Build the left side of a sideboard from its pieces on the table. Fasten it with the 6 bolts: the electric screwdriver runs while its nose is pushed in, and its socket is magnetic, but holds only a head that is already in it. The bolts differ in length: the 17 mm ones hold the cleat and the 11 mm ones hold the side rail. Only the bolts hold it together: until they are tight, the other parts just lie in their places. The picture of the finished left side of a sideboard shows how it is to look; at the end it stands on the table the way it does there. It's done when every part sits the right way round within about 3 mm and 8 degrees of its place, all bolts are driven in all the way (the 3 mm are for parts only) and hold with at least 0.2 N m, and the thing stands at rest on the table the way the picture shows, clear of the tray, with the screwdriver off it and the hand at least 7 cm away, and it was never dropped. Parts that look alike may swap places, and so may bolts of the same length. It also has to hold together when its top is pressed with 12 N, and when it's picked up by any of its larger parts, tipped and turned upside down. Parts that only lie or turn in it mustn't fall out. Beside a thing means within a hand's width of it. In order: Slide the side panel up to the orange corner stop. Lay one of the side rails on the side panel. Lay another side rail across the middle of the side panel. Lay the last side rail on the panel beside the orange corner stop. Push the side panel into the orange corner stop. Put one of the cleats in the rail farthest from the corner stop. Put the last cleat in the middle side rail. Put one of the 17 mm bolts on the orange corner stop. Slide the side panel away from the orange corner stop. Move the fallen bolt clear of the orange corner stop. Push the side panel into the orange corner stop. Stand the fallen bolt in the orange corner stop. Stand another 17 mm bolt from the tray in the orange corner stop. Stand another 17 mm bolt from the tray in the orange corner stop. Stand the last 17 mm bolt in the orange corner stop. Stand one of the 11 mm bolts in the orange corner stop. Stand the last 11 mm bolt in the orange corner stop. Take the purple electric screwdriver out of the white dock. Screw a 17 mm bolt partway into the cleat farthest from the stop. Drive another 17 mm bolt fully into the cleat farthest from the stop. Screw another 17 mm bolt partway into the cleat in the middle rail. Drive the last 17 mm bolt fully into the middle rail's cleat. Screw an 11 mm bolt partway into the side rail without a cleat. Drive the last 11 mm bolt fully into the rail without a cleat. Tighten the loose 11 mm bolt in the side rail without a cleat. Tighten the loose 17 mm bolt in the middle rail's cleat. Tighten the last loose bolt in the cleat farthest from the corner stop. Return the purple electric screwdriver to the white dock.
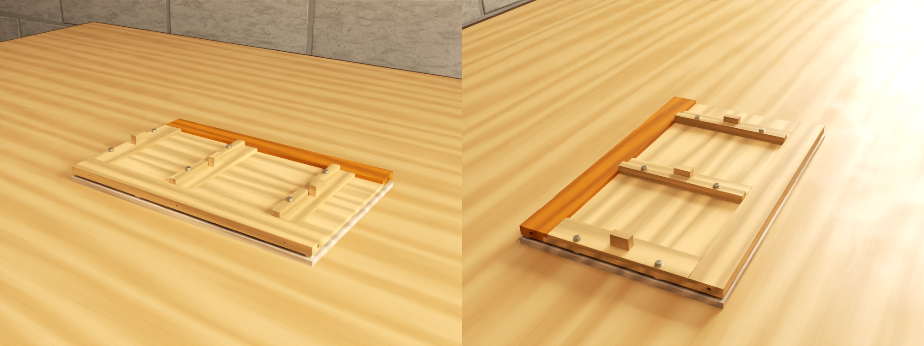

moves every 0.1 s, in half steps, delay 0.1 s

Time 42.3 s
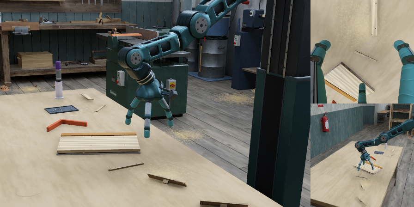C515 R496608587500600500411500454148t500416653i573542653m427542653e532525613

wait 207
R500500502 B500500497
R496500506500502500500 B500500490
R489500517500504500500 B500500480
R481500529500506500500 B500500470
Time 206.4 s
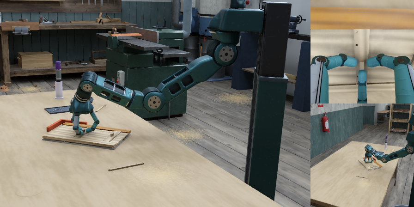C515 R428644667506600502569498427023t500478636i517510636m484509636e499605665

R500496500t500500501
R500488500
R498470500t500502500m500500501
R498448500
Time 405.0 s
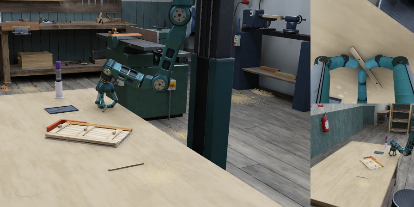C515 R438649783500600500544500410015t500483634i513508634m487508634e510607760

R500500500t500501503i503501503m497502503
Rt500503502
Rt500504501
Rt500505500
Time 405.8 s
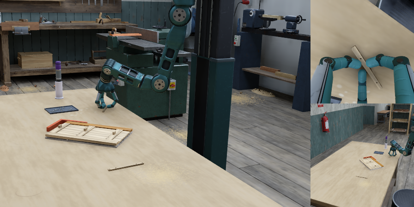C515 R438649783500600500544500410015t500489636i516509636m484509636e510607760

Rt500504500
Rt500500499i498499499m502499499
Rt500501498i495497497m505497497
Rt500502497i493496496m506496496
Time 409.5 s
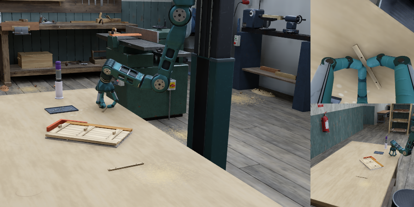C515 R438649783500600500544500410007t500491636i517510636m493504636e509607759

Rt500504498
Ri495497497m504497497
Rt500501499i495497498m502499498
Rt500496500i497498500m498501500
Rt500492501i498499501m494504501
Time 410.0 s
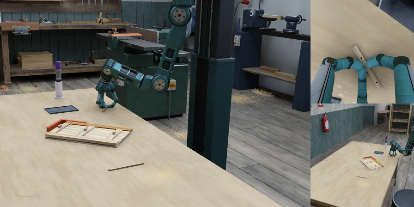C515 R438649783500600500544500410006t500493635i516509635m493504635e510607760

Rt500491501m493504501
Rt500492501m493504501
Rt500494501m494503501
Rt500492502i503502502m492505502
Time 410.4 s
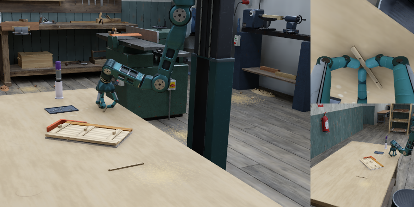C515 R439649783500600500544500410014t500485635i515508636m487507635e510607760

hold
Rt500494502i504502502m494504502
hold
Ri504502502
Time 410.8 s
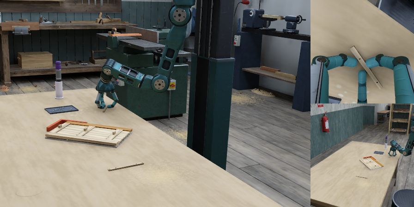C515 R438649783500600500544500410023t500479636i515509636m482510636e510607759

Rt500498502
Rt500500501i501500500m499500500
R502508500t500504499i496498498m503498498
Rt500505498i494496497m506496497
R502508500t500505498
hold
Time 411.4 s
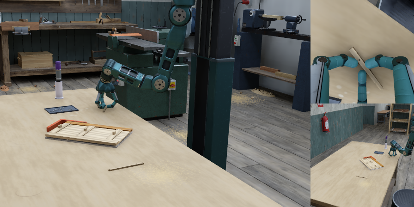C515 R438649784500600500544500410017t500482634i513507634m484509634e510607759

Rt500503500i497498499m503498499
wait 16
Rt500501500i498499499m501499499
Rt500499501i502501501m499501501
Rt500497502i505503502m497502502
Rt500496502
Rt500495503i506503503m496502503
R500506500t500495503i506503503m496503503
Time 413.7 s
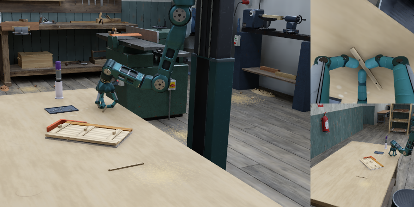C515 R438649784500600500544500410018t500483634i514508634m485509634e510607760

R500504500t500495503i506504503m495503503
R500500500t500495503m495503503
R500490500t500495503i505503503m495503503
R500478500
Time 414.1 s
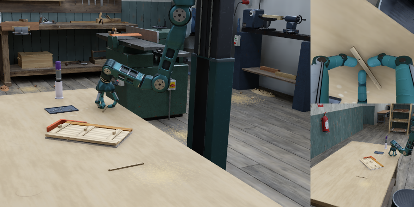C515 R439649783500600500544500410027t500478637i519511637m481511637e510607760

R500466500t500499500i500500501m499500500
R500462500t500502499i498499499m502499499
R500468500i497498499
R500480500t500502499m502499499
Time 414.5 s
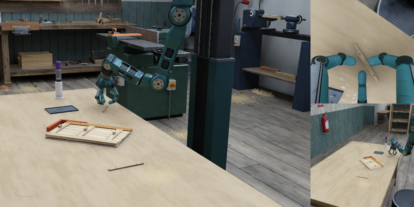C515 R439642784500600500544500410030t500477637i520512638m480512637e508607760

R500490500
Ri499500499
hold
hold
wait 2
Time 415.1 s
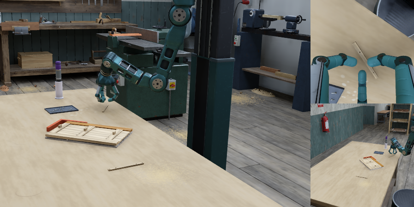C515 R439640784500600500544500410026t500478636i518511636m481511637e507606760

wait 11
R502496498
R506492494
R515482487
R527472479
R537466472
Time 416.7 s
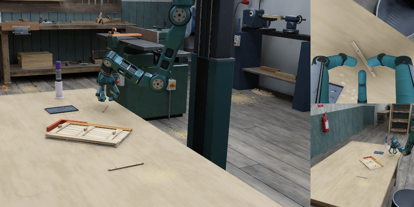C515 R440638782500600500544500410026t500478636i518511636m481511637e508606759

R541464472
R535470476500500500500
R525480483
R513488489
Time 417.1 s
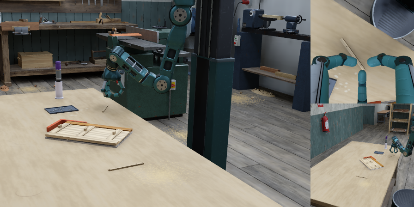C515 R448631777499600500544500410026t500478636i518511636m481511637e512608758

hold
hold
hold
hold
hold
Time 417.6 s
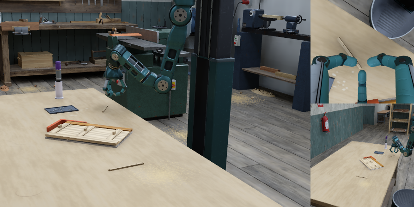C515 R449630775500600500544500410026t500478636i518511636m481511637e513608758

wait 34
R500502502
R492512506
R483526513
R469542522t500501500m501499500
R461554530
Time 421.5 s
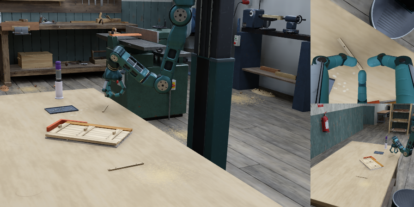C515 R448632777500600500544500410026t500478636i518511636m481511637e512608758

R459558530
R463556526
R477546515i499500500
R488536507
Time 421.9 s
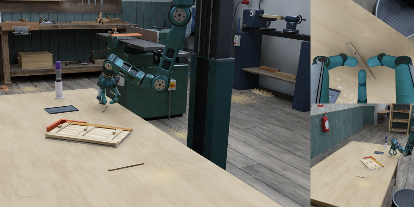C515 R440644783501600500544499410025t500479637i518511636m482510637e509607759

R496522502t500502499i497498499m503498498
R498510502t500504498i495497497m506497497
hold
R500504500i497498499m503498499
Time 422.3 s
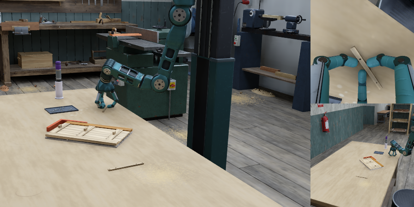C515 R438649784500600500544500410020t500481635i516509635m485509635e509607760

Rt500502500i498499500m502499500
Rt500502500i497498499m503498499
hold
Rt500503499i496498498m504498498
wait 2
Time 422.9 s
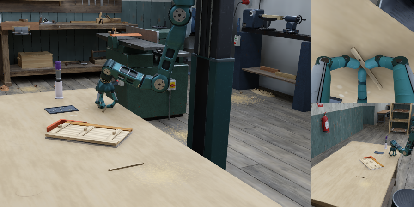C515 R438649784500600500544500410013t500486634i513508634m488507634e510607760

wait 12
R502500498
R502498498
R502496500
R500490500
R500482500
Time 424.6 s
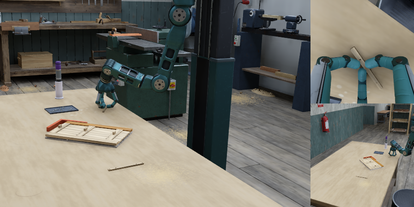C515 R438649783500600500544500410012t500486634i514508635m488507634e510607759

R498470496500498500500
R493458488500496500500
R487450473498494500500
R478450453498492498500
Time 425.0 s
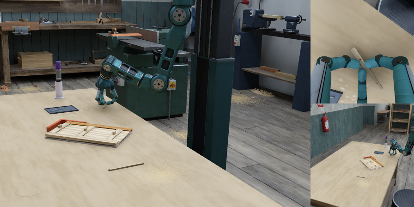C515 R438643782500600500545500411012t500486634i514508635m488507634e508607759

R471458433498488498500
R468472417498486498500
R467484407498484500500
R469492401498482498500
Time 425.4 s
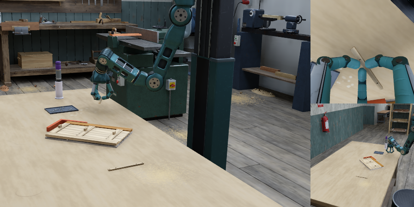C515 R432634769500600499552499415012t500486634i514508635m488507634e501604756

R475496397498482498500
R481498397498484500500
R489500396498484500500
R495502396498482498500
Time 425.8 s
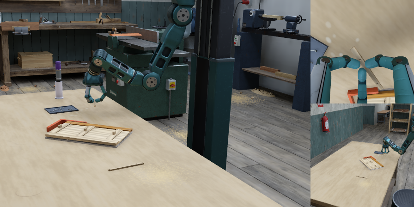C515 R427633748501600498562498422012t500486634i514508635m488507634e496602749

R499500394498482498500
R503500394498484500500
R509500395498484500500
R517500395498484500500
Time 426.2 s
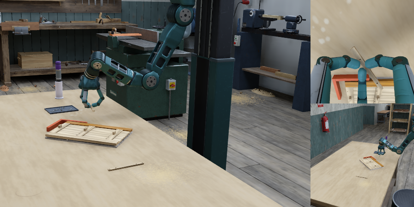C515 R427633726502600498571497430012t500486634i514508635m488507634e494600740

R523498397498484500500
R529500396498484498500
R533500398498484498500
R537500402498484500500
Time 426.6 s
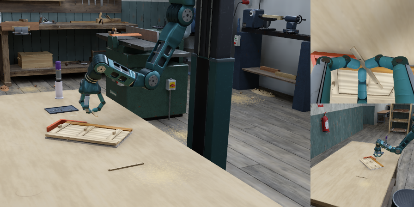C515 R431633704503600498579496439012t500486634i514508635m489507634e494597731

R543498404498484500500
R549498405500484500500
R553498407500484500500
R558500411500484500500
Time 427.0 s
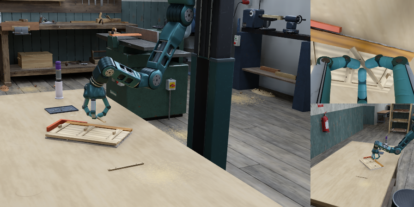C515 R441633684503600498586496449012t500486634i514508635m489507634e497594722

R562500415498484500500
R564498417498484500500
R568498421500486500500
R572498424500486500500
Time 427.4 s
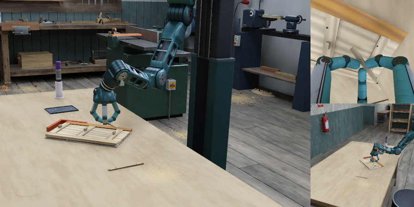C515 R453633665503600499591497459012t500486634i514508635m489507634e502592713

R579500428500484500500
R581500432498484500500
R583500438498484500500
R585498440500486500500
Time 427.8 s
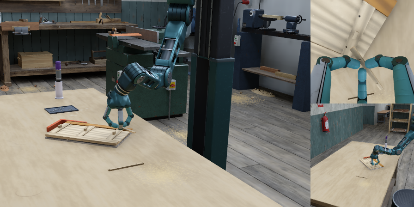C515 R470633650503600499595497469012t500486634i513508635m489507634e509589705

R589496444500486500500
R592496447500486502500
R594496453500484502500
R598496457500484500500
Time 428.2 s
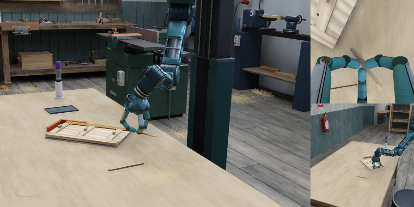C515 R488633638502600500598498479012t500486634i513508634m489507634e518585698

R594496463498486500500
R585496470498488500500
R565496479500490500500
R545498486500494500500
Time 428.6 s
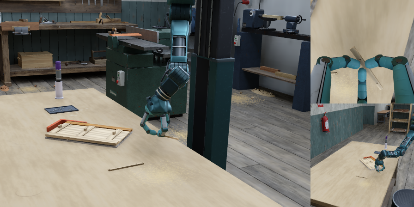C515 R508632630501600500599499490012t500486634i513508634m489507634e527582694

R526498493
hold
hold
R498500500500498500500
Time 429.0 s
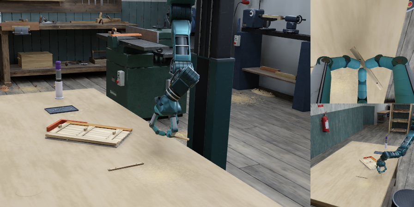C515 R514631628500600500600500492012t500486634i513508634m489507634e531581693

hold
hold
hold
B500500498
R494500502500502500500 B500500494
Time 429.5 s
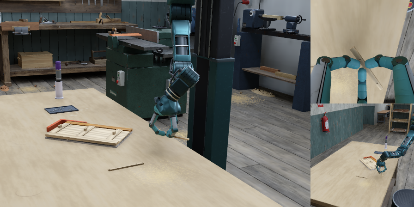C515 R514631628500600500600500493012t500486634i513508634m489507634e531581693

R486500505500504500500 B500500486
R476500507500506500500 B500500478
R468500510500506500500 B500500471
R467500512500506500500 B500500464
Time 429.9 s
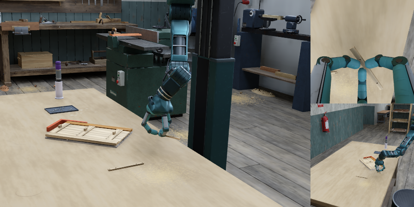C515 R505631631500600500599500486012t500486634i513508634m489507634e527581694

R469500512500506500500 B500500457
R471500511500506500500 B500500451
R473500513500506500500i496498498 B500500446
R475500515500506500500 B500500439
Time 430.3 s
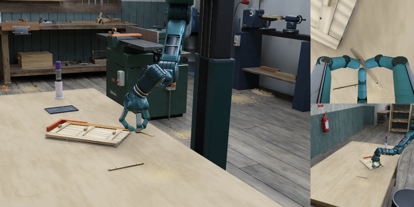C515 R481632641500600500595500469012t500486634i513508634m489507634e515582698

R477500515500506500500 B500500434
R477500515500506500500 B500500429
R481498515500504500500 B500500426
R483498515500504500500 B500500421
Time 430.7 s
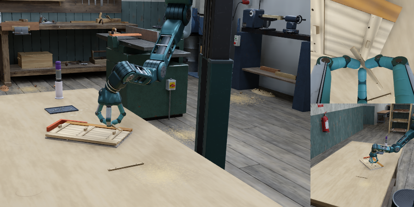C515 R454632660500600500585500447011t500486634i513508635m489507634e501583707

R487500513500504500500 B500500419
R489500513500504500500 B500500416
R493500510 B500500415
R495498510500502500500 B500500413
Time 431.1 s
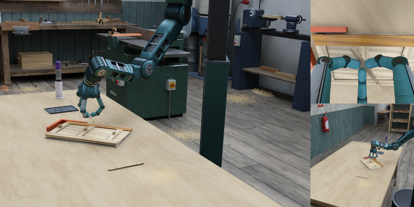C515 R429632688500600500568499427011t500486634i513508635m489506634e487583721

R496500508 B500500412
R496500506500502502500 B500500412
B500500412
R500500498500500500500 B500500415
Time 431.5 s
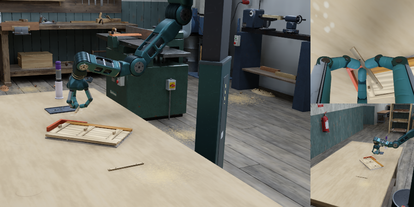C515 R413632723500600500546500411011t500486634i513508635m489506634e478583739

R502500496 B500500416
R502498492 B500500419
R504498490500498500500 B500500422
R501500486500496500500 B500500426
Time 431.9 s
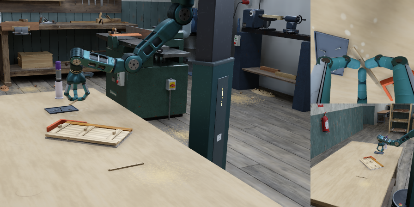C515 R406631755500600500524500403011t500486634i513508635m489506634e473583757

R501500484 B500500430
R501498480500496500500 B500500436
R499498478500496500500 B500500441
R499500476500494500500 B500500447
